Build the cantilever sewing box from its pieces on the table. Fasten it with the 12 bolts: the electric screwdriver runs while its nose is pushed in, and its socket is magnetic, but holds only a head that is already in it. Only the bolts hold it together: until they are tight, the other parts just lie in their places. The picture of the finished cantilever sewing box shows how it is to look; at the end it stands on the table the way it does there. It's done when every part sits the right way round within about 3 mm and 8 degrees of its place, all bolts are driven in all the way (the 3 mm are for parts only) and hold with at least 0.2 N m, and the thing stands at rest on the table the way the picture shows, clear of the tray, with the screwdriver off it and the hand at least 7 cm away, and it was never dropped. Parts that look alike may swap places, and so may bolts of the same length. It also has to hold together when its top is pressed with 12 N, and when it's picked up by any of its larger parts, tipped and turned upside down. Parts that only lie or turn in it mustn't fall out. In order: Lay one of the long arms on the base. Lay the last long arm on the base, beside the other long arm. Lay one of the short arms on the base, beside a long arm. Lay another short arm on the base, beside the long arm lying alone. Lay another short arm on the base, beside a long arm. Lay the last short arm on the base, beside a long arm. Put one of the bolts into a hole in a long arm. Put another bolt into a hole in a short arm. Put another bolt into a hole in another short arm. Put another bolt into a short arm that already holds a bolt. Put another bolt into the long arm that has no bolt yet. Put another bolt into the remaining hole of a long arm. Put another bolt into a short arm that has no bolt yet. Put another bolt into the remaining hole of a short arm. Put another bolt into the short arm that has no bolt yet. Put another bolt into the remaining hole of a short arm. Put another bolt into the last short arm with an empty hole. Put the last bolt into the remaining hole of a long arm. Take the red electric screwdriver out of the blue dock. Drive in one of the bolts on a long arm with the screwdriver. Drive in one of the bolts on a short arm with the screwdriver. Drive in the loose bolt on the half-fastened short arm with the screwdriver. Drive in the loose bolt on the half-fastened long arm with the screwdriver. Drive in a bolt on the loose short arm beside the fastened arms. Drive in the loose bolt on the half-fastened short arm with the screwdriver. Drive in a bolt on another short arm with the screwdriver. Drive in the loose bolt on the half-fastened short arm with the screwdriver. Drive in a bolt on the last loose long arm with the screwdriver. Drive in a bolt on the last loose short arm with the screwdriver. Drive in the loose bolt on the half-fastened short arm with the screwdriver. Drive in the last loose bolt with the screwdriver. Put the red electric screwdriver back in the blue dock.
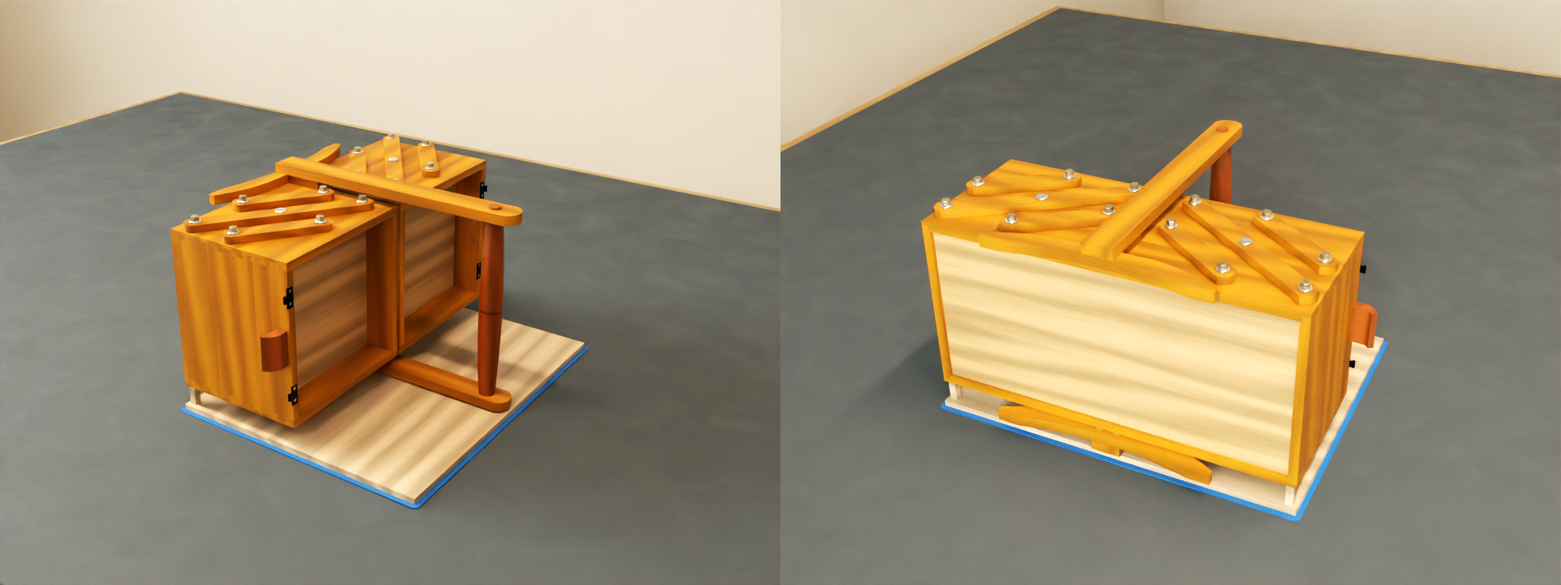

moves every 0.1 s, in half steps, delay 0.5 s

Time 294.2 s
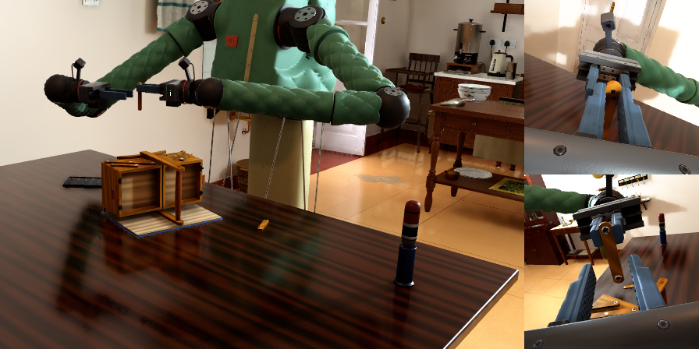C516 R405573698598499479479501402036e344602834 L411568697402500522522500598014e591570688

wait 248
R504496503500500500492
R518498500498500502500
R532498496498500502496
R535498494498500502500
R530498494500500502500
R524498497
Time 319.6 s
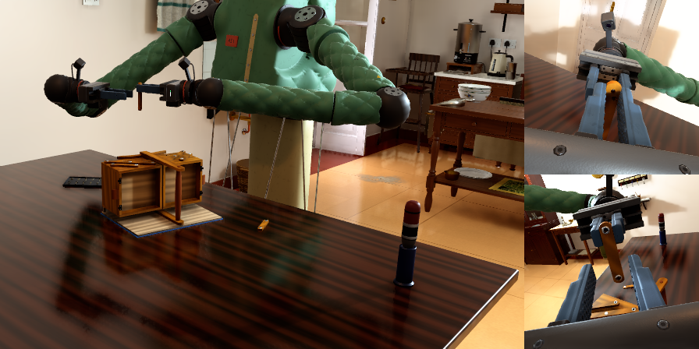C516 R404574698598500479479500402036e344602834 L411568697403500522522500597014e591570688

R516496500
hold
hold
R498496504500500500476
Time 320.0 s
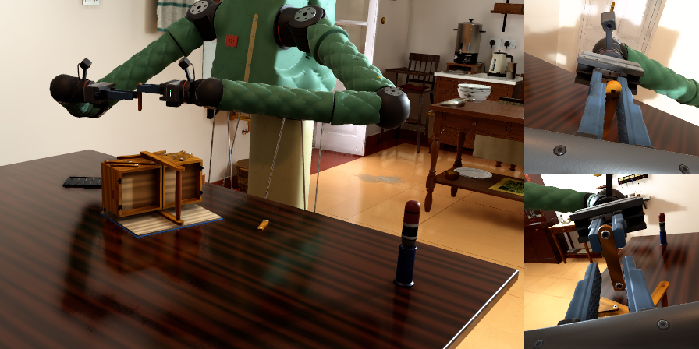C516 R410574697598501479479499402024e345603832 L411568697403500522522500597014e591570688

hold
hold
hold
hold
